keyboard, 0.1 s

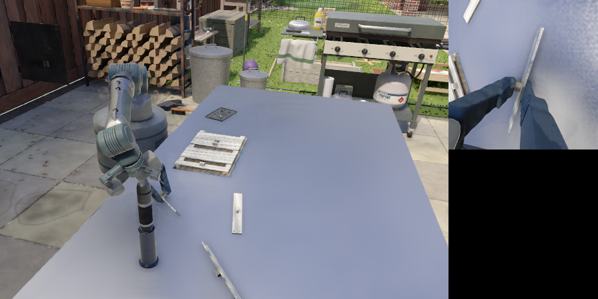R -172 650 945, 38 89 27, -72 46 -51, 16. Base. Camera 668, 2 45 89, 100 -4 0

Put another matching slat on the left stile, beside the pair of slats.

> a1
